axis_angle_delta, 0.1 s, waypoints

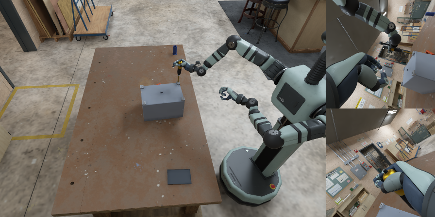R 574 -594 391, 99 1 13, -1 -100 8, 0, tips 13 34 101, 18 37 103, 4 30 100, -10 38 102. L 392 -256 337, 67 -47 -57, -8 72 -69, 6, tips 14 -26 91, 15 -53 92, 5 -37 62, -9 -34 55. Base. Camera 1037 507 1251, -22 -63 -75, -95 33 0

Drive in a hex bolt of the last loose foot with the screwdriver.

right position: 0.0 -0.1 -0.1; rotation: 0.49 0.84 -0.24 0.5; thumb: 0.6 1.8 -0.8; index: -0.5 -2.9 -2.3; middle: 0.0 -0.3 -0.2; ring: 0.0 0.2 0.0
left position: 0.0 -0.1 0.0; rotation: -0.18 -0.43 0.89 0.6; gripper: 0.6; thumb: 0.0 0.0 0.0; index: 0.0 0.0 0.0; middle: 0.0 0.0 -0.1; ring: 0.0 0.0 -0.1
base: 0.0 0.0 0.0
